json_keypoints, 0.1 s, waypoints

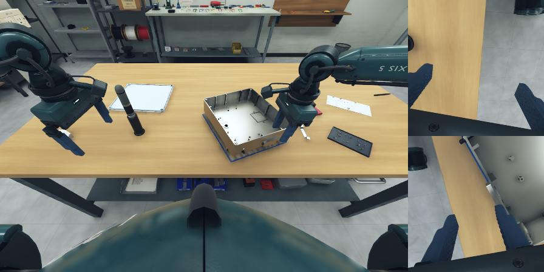R 434 -244 150, 0 1 -100, 100 6 0, 50. L 379 298 199, 0 0 -100, -99 17 0, 110. Base. Head 0 48. Camera 108 0 490, 67 0 -74, 0 -100 0
{"right": {"points": [434.2, -245.1, 270.4, 399.2, -246.6, 150.4, 469.0, -242.1, 150.3]}, "left": {"points": [379.0, 298.7, 318.6, 315.2, 309.3, 198.4, 443.3, 287.2, 198.8]}, "base": [0.0, 0.0, 0.000], "head": [0.000, 0.839]}

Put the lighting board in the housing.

{"right": {"points": [440.2, -272.1, 263.8, 405.2, -271.7, 143.8, 475.1, -273.3, 143.8]}, "left": {"points": [378.7, 298.4, 318.6, 315.2, 310.0, 198.4, 443.0, 286.3, 198.8]}, "head": [0.006, 0.838]}
